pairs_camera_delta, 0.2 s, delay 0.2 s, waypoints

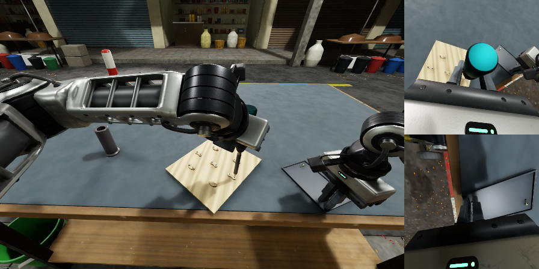R 311 165 379, 1 80 60, -20 -58 79, 7. L 98 6 359, 44 22 87, 79 37 -49, 35. Base. Camera 380, 0 -80 -61

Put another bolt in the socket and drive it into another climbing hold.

R: position x=-3 y=-4 z=+5 rotation rx=+0.2 ry=-0.1 rz=+0.2 grip=+1 | L: position x=+0 y=-1 z=-1 rotation rx=-0.2 ry=-0.1 rz=+0.2 grip=-35 | base forward=+0 left=+0 turn_left=+0.0
